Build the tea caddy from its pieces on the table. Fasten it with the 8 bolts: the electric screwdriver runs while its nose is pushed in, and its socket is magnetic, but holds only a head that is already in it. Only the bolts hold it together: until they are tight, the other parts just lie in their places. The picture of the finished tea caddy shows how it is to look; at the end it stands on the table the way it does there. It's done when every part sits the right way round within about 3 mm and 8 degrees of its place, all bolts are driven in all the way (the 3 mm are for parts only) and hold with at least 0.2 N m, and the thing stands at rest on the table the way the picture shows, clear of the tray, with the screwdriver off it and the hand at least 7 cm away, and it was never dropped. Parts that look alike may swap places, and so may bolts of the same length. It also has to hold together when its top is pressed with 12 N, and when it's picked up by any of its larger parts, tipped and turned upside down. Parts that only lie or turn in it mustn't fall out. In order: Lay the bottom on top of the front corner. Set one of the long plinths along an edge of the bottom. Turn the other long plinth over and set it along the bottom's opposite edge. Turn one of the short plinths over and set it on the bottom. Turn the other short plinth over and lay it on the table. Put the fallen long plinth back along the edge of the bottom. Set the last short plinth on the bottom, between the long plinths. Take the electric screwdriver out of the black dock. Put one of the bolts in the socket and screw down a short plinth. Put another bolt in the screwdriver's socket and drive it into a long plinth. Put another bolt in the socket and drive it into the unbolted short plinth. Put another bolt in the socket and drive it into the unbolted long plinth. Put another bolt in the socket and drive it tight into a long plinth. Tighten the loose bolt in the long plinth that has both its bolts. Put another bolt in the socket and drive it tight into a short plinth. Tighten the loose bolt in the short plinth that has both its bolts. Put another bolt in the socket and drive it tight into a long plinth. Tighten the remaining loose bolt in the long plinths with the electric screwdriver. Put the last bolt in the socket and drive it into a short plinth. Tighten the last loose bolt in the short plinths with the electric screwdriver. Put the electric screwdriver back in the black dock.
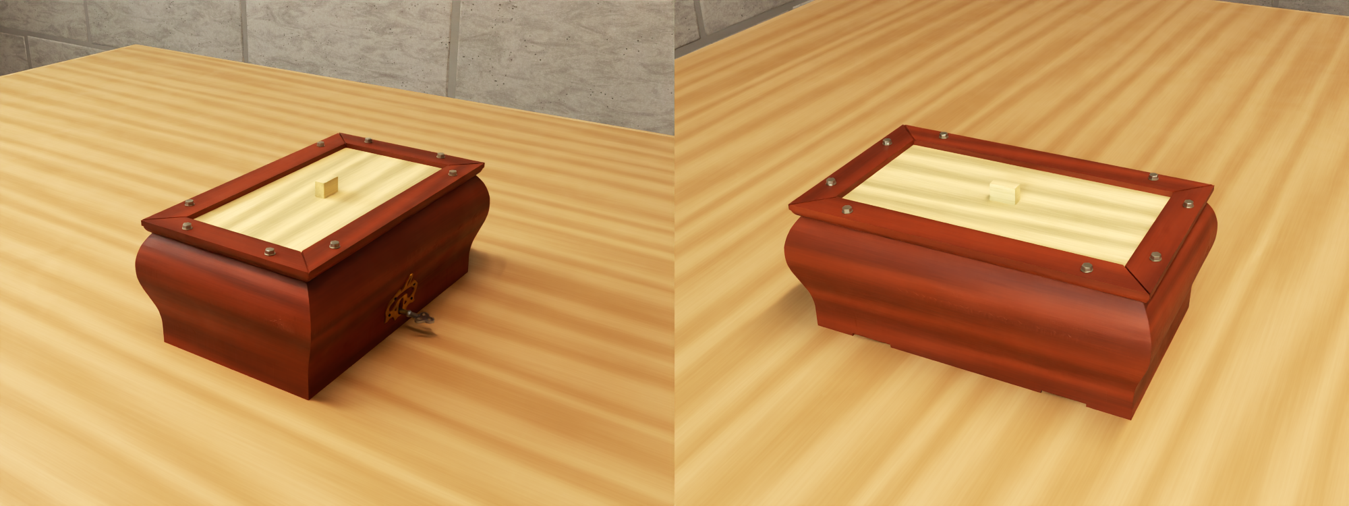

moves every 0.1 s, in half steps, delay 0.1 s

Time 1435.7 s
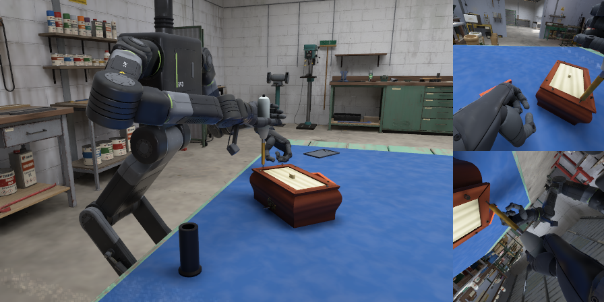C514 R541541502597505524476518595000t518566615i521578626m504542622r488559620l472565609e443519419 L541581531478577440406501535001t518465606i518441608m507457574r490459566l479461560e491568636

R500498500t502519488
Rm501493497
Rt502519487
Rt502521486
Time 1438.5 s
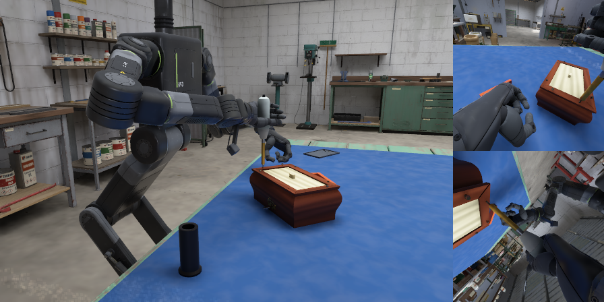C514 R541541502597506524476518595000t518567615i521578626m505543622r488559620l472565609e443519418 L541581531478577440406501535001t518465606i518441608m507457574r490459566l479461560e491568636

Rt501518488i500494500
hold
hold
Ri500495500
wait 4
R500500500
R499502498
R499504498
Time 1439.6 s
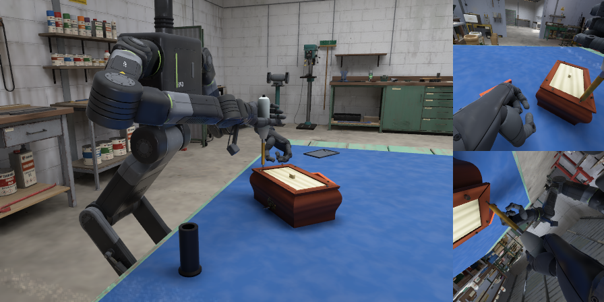C514 R541542502597505524476518595000t518566615i521578626m505543622r488559620l472564609e443519419 L541581531478577440406501535001t518465606i518441608m507457574r490459566l479461560e491568636

R499504498
R502502499
hold
hold
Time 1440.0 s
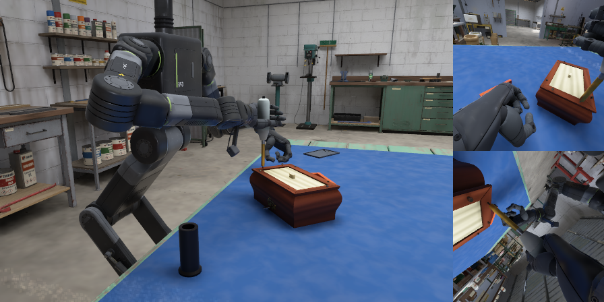C514 R541543501597505524476518595000t518566615i521578626m505543622r488559620l472564609e442521419 L541581531478577440406501535001t518465606i518441608m507457574r490459566l479461560e491568636

R500500500
hold
R501500502
hold
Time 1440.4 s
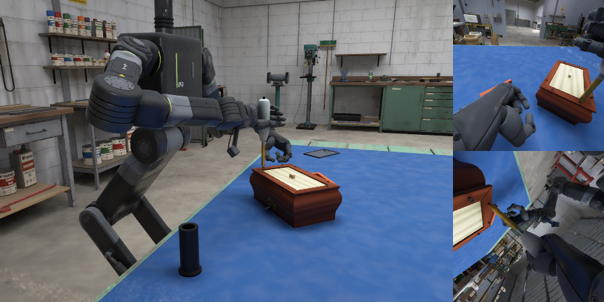C514 R541543501597506524476518595000t518566615i521578626m505543622r488559620l472564609e442520419 L541581531478577440406501535001t518465606i518441608m507457574r490459566l479461560e491568636

R498500501
hold
R497498499l501500500
hold
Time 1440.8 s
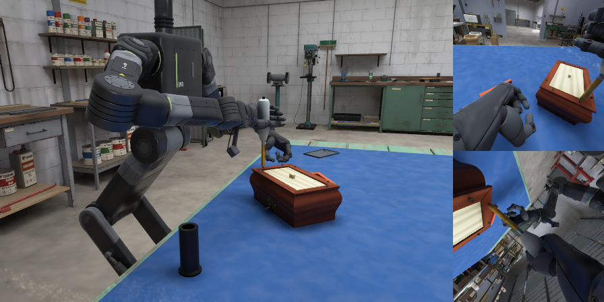C514 R541543501597506524476518595000t518566615i521578626m505543622r488559620l472564609e442520419 L541581531478577440406501535001t518465606i518441608m507457574r490459566l479461560e491568636

R499498498
hold
R502498499
R504498500m501492495
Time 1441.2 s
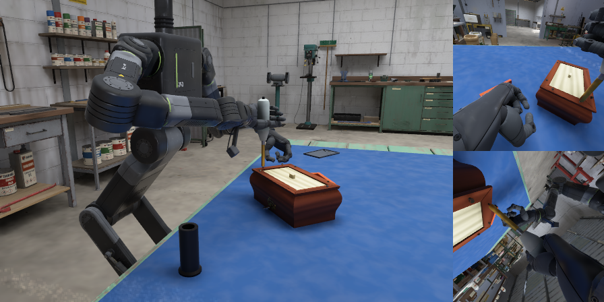C514 R541543501597506524476518595000t518566615i521578626m505543622r488559620l472565609e442521419 L541581531478577440406501535001t518465606i518441608m507457574r490459566l479461560e491568636

hold
R501498502
R499498503
Rl499500500
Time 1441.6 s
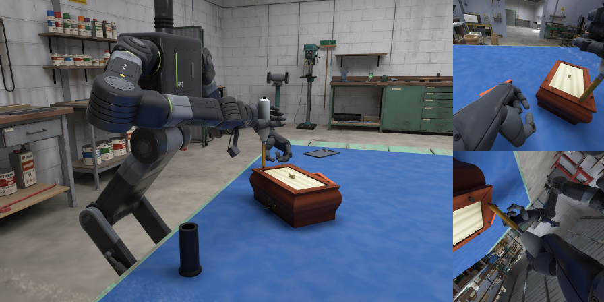C514 R542543501597506524476518595000t518566615i521578626m504542621r488559620l472565609e442520419 L541581531478577440406501535001t518465606i518441608m507457574r490459566l479461560e491568636

R499498503
R498498501m501493497
R499498498
hold
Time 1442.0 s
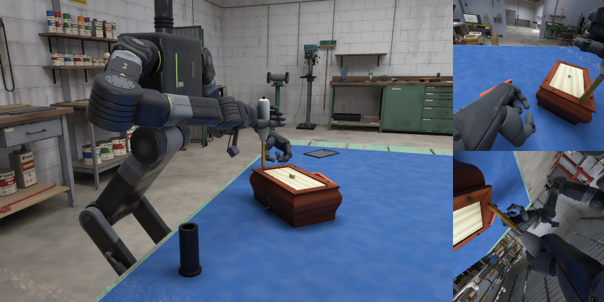C514 R541543502597506524476519595000t518566615i521578626m504542622r488559620l471565609e442520419 L541581531478577440406501535001t518465606i518441608m507457574r490459566l479461560e491568636

Rl501499500
hold
hold
hold
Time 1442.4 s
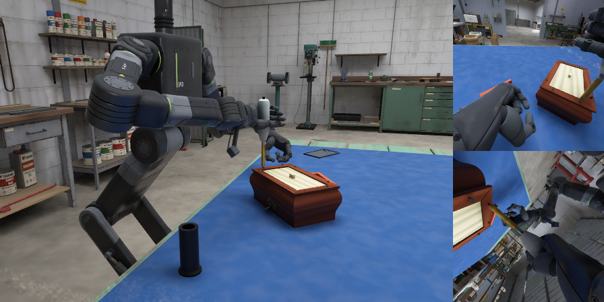C514 R541543501597506524476518595000t518566615i521578626m504543622r488559620l472564609e442521419 L541581531478577440406501535001t518465606i518441608m507457574r490459566l479461560e491568636

hold
Re506488498
hold
hold
hold
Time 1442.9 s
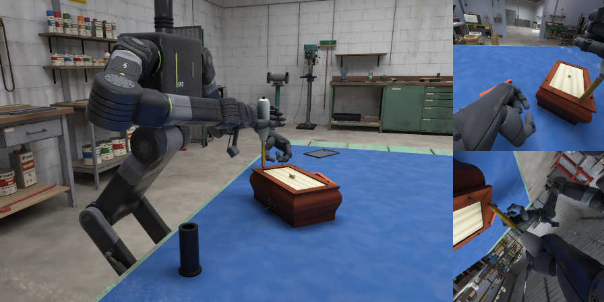C514 R541543501597506524476518595000t518566615i521578626m504543622r488559620l472564609e442520419 L541581531478577440406501535001t518465606i518441608m507457574r490459566l479461560e491568636

hold
hold
Rm501492495
hold
hold
hold
Rm501493497
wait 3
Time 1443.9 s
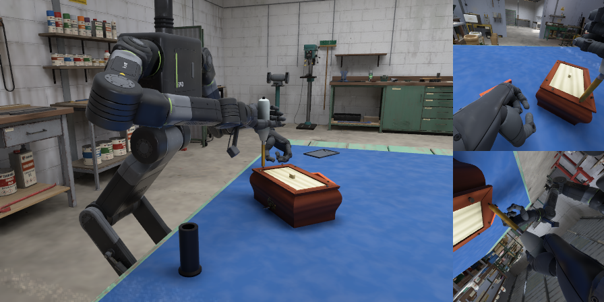C514 R541543501597506524476518595000t518566615i521578626m504542622r488559620l472564609e442520419 L541581531478577440406501535001t518465606i518441608m507457574r490459566l479461560e491568636

hold
Rl499500500
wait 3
Rl501500500
Rm501492495
hold
Rm501492496
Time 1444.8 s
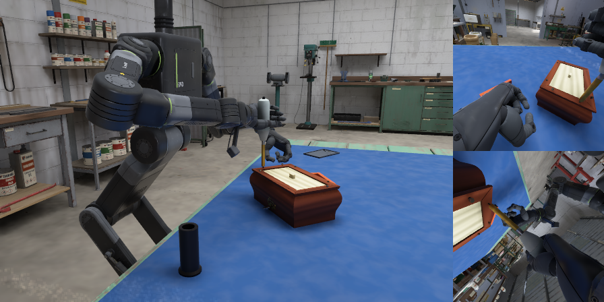C514 R541543501597506524476518595000t518566615i521578626m505542621r488559620l472565609e442520419 L541581531478577440406501535001t518465606i518441608m507457574r490459566l479461560e491568636

hold
hold
hold
hold
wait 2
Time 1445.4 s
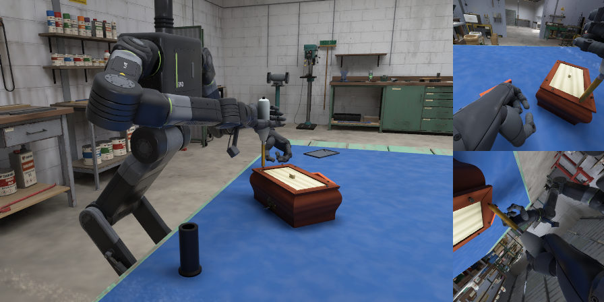C514 R541543501597506524476518595000t518566615i521578626m505543622r488559620l472565609e442520419 L541581531478577440406501535001t518465606i518441608m507457574r490459566l479461560e491568636

hold
hold
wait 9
R502500499
R502502499
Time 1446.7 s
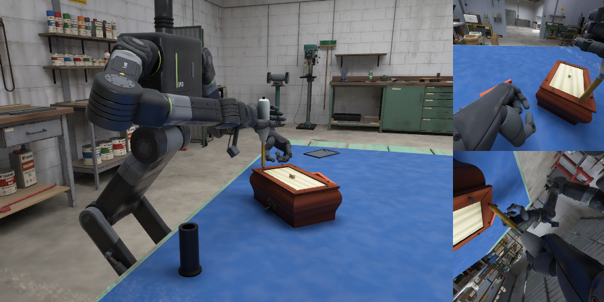C514 R541543501597506524476518595000t518566615i521578626m505543622r488559620l472565609e442520419 L541581531478577440406501535001t518465606i518441608m507457574r490459566l479461560e491568636

R503504501
L500500500
R503506501
hold
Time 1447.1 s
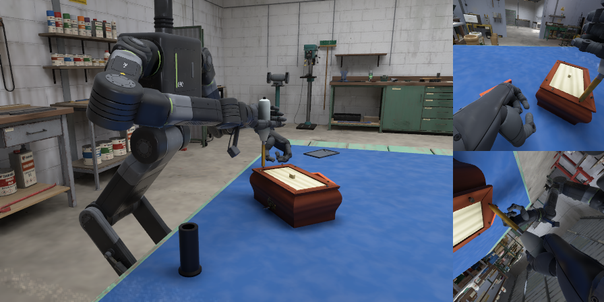C514 R542543501597506524476518595000t518566615i521578626m505543622r488559620l472565609e443520419 L541581531478577440406501535001t518465606i518441608m507457574r490459566l479461560e491568636

hold
R500504500
hold
R501506502
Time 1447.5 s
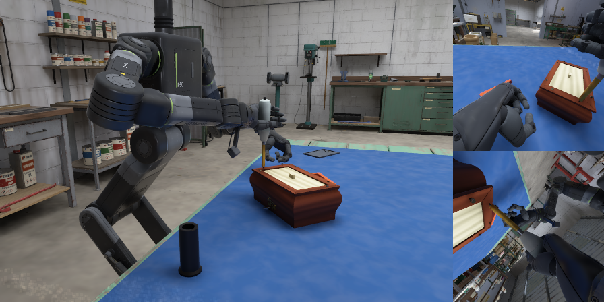C514 R542543501597507524475518595000t518566615i521578626m505542622r488559620l472565609e443520419 L541581531478577440406501535001t518465606i518441608m507457574r490459566l479461560e491568636

hold
hold
hold
Rm501492495
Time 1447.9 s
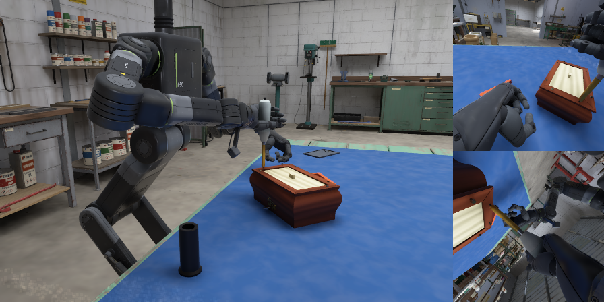C514 R542544501597507524475518595000t518566615i521578626m505542622r488559620l472565609e443520419 L541581531478577440406501535001t518465606i518441608m507457574r490459566l479461560e491568636

R498504501
R498506501
hold
Rl501499500
